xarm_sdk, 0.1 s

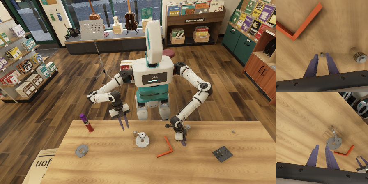R 452 -271 231, 29 11 -95, -34 94 0, 25. L 530 157 34, 14 31 -94, -91 41 0, 30. Base. Camera 982 -147 1038, -74 0 -67, 9 99 -10
right.set_servo_cartesian([451.6, -270.8, 231.4, 179.8, 17.7, -160.0])
right.set_gripper_position(166)
left.set_servo_cartesian([529.5, 156.9, 34.0, -179.8, 19.9, -113.8])
left.set_gripper_position(197)
base.move(0.0, 0.0, 0.0)

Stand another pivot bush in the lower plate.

right.set_servo_cartesian([451.5, -270.7, 231.5, 179.9, 17.8, -160.0])
left.set_servo_cartesian([530.6, 157.9, 23.3, -179.7, 20.0, -113.9])
base.move(-0.1, 0.0, 0.0)
